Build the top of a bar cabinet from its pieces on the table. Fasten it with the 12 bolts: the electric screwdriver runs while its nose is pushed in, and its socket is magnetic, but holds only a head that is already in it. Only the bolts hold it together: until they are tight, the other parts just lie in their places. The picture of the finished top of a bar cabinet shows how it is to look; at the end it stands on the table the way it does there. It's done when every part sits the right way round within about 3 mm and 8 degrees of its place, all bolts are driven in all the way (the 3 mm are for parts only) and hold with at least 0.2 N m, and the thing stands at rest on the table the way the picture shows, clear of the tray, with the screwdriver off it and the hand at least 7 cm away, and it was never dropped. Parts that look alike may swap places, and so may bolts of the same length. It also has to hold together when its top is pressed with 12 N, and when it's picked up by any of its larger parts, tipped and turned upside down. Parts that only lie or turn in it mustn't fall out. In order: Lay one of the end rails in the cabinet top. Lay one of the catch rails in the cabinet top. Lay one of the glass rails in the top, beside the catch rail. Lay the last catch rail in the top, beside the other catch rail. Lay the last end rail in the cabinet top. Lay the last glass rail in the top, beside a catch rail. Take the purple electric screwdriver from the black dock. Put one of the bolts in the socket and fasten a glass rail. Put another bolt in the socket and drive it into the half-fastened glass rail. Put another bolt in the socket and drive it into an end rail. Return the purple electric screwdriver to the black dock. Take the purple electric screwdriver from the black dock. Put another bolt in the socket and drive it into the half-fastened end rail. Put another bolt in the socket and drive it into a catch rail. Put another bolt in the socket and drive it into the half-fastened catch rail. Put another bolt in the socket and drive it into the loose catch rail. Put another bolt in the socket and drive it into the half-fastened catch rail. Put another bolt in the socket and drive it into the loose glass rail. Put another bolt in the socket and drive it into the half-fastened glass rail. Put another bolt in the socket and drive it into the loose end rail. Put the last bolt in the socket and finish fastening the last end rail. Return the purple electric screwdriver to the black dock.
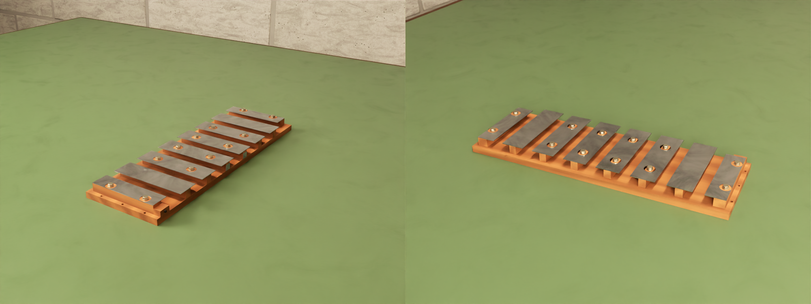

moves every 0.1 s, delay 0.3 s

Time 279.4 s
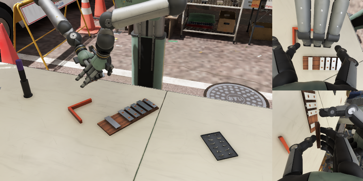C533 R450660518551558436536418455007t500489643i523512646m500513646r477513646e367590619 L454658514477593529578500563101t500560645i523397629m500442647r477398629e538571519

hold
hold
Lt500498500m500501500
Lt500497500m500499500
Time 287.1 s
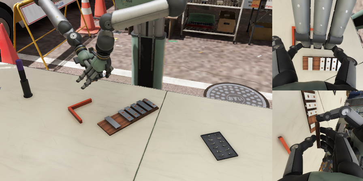C533 R450660518551557436535418455006t500489644i523512647m500513646r477512646e367591619 L454660514477594527577500564081t500549645i523401632m500451646r477401632e538572519

Lt500491500i500501501m500511500r500502501
Lt500490500i500503502m500512500r500503503
L501499501t500490499i500504503m500511499r500503502
Lt500489499i500504503m500511498r500502502
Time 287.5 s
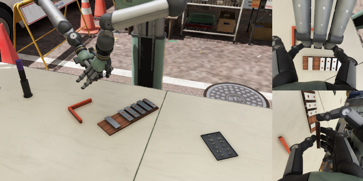C533 R450660518551557436535418455006t500489644i523513647m500513646r477512646e367590619 L454659514477594527577500564074t500549645i523401633m500458646r477401633e539572519

Lt500487499i500507505m500513498r500504503
Ri500496499 Lt500487498m500515497r500506504
Lt500488498i500506504m500515497
Lt500489498i500505503m500514497
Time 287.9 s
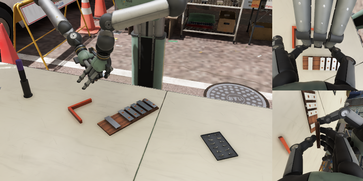C533 R450660519551557436535418455006t500489644i523512646m500513646r477512646e367590619 L454659513477594527577501564055t500540645i523405636m500468646r477406636e539572519

Lt500489499i500504503m500511498r500504502
Lt500489499i500504502m500509499r500505503
Lt500489498i500502501m500507499r500505503
Rm500495498r500495498 Lt500489498i500499499m500506499r500504502
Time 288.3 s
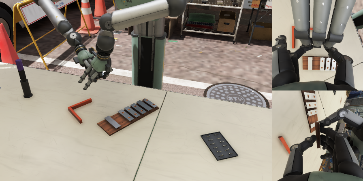C533 R449660518551557436535418455006t500489644i523512646m500513646r477512646e367590619 L454660514478594527577500564029t500529643i523413641m500483643r477412640e539572519

Lt500489498i500501500m500506499
Lt500489498i500502501m500505499
Lt500489498i500504502m500505499r500502501
Lt500489497i500504502m500505499r500503501
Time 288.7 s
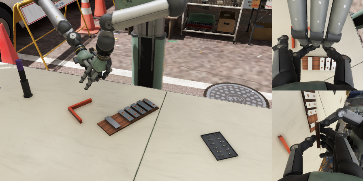C533 R449660518550557435535418455006t500489644i523512646m500513646r477512646e367590619 L455660514478594527577500563017t500525644i523415642m500490642r477418644e539572519

Lt500489497m500504499
Lt500491498m500504499
Ri500498500 Lt500492498i500502501m500504499r500501500
Lt500493498
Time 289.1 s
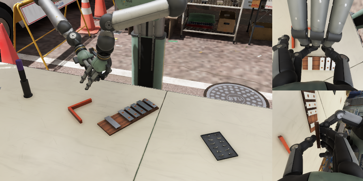C533 R449660518551557436535418455006t500489644i523511646m500513646r477513646e367590619 L455660514478594527577500563005t500518643i523419644m500496641r477421645e539572519

Lt500493498m500503499
Li500501500m500503499
Lt500493498
Li500501500m500504499
hold
Lm500505499
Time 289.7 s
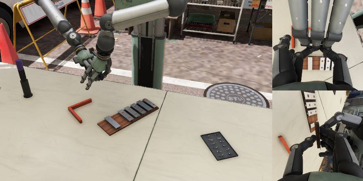C533 R449660519551557436535418455006t500489644i523511646m500513646r477513646e367590619 L454660513478594527577500563000t500512643i523422645m500498641r477422645e539572519

Lt500494498
Lm500506498
Lt500493498
hold
hold
Lt500493497m500507497
hold
hold
hold
hold
hold
hold
hold
hold
Rr500494498
hold
hold
hold
hold
Ri500499500
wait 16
Rr500494497
hold
hold
hold
hold
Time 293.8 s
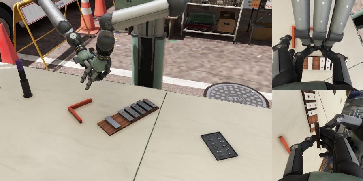C533 R449660519551557436535418455006t500489644i523511646m500512646r477512646e367590619 L454660513478594527577500564000t500511643i523423645m500498643r477422645e539572519

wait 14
Rr500495498
hold
hold
Rt500510495
hold
Rr500494498
hold
hold
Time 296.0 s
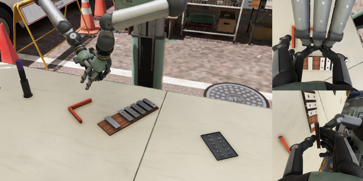C533 R449660519551557436535418455006t500489644i523511646m500512646r477513646e367590619 L454660513478594527577500564000t500511643i523423645m500498643r477422645e539572519

Rt500509496
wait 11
Ri500500501
hold
Lt500493497
hold
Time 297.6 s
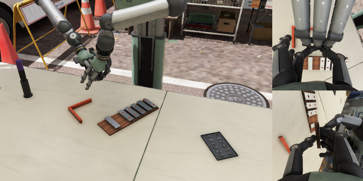C533 R449660519551557436535418455006t500489643i523511646m500512646r477513646e367590619 L454660513478594527577500564000t500511643i523423645m500498643r477422645e539572519

Rt500510496i500499500
hold
hold
hold
hold
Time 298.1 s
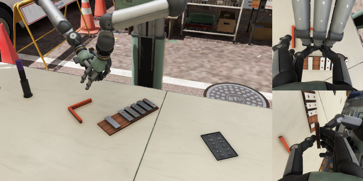C533 R449660519551557436535418455006t500489643i523511646m500513646r477513646e367590619 L454660513478594527577500564000t500511643i523423645m500498643r477422645e539572519

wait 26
Lt500501500i500496498m500499501r500496499
Lt500523504i500487493m500473506r500488494
Rr500495499 Lt500539503i500478486m500450505r500480488
Lt500539502i500481487m500451502r500483488
Rr500494498 Lt500538499i500487490m500461497r500488491
Ri500498499 Lt500537494i500494495m500481497r500493494
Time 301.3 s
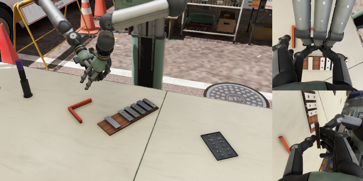C533 R450660519551557436535418455006t500489644i523511646m500513646r477513646e367590619 L454660513477594527577501564004t500514644i523418643m500493645r477417643e539572519

Ri500496499r500495498 Lt500530492m500492498
Ri500495498 Lt500507498m500500499
Lt500494501m500502500
Lt500490503
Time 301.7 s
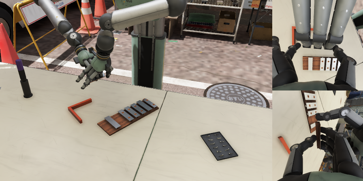C533 R450660518551557436535418455006t500490643i523513647m500513646r477512646e367591619 L454659514477594527577500563105t500563645i523399630m500440646r477399630e538572519

Li500499500
Rt500509496 Lt500497501
hold
L501498501
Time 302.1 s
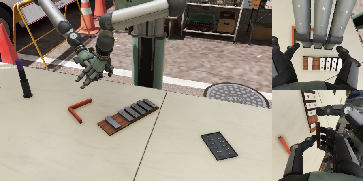C533 R450660518551557436535418455006t500490643i523513647m500513646r477513646e367591619 L454659514477594527577500564103t500562644i523397629m500441646r477398629e538572519

L502497501
L502497500
hold
L502498500
hold
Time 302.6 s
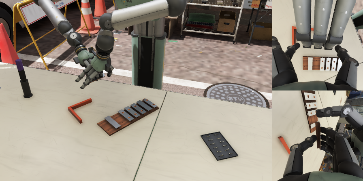C533 R450660518551557436535418455006t500490643i523513647m500513646r477513646e367591619 L454659514477594527577500564101t500560645i523397629m500442646r477398629e539571519

L502498500
L502497501
L501496502501500501500
Ri500495498 L499496504
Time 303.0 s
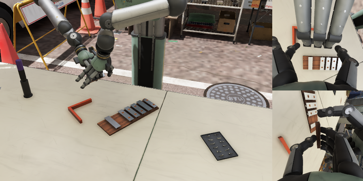C533 R450660518551557436535418455006t500490643i523513647m500513646r477513646e367591619 L454659513477594527577500564101t500560645i523397629m500442646r477398629e539571519

L498496505502500501500
L498495504
L499496503501500500500
L500497503
